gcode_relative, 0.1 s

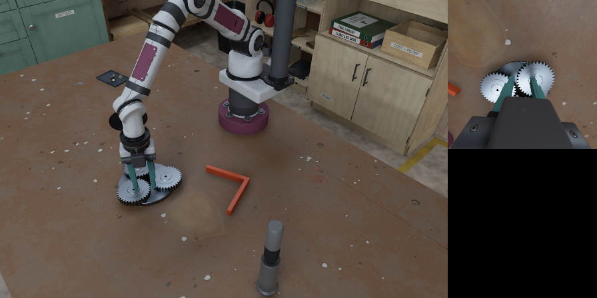R 438 86 45, 0 0 -100, 87 -50 0, 34. Camera 737 746 758, -50 -57 -65, -75 66 0

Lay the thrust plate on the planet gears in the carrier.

G91 G1 X0.0 Y0.0 Z0.0 A0.0 B0.0 C0.0 S29.3
